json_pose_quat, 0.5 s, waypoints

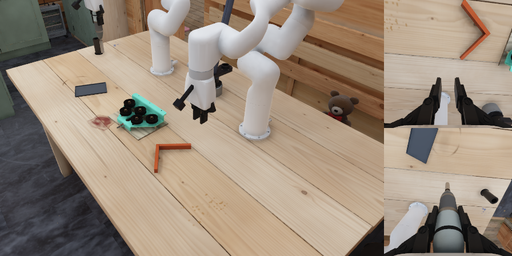R 290 -512 277, -1 0 -100, 9 -100 0, 36. L 329 305 190, -1 0 -100, 9 -100 0, 24. Camera 890 963 810, -49 -61 -62, -78 62 0
{"right": {"position": [0.290, -0.512, 0.277], "rotation": [0.002, -0.999, -0.046, 0.006], "gripper": 0.036}, "left": {"position": [0.329, 0.305, 0.190], "rotation": [0.001, 0.999, 0.045, -0.003], "gripper": 0.024}}

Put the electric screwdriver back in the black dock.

{"right": {"position": [0.239, -0.696, 0.292], "rotation": [-0.002, -0.999, -0.045, 0.005], "gripper": 0.000}}
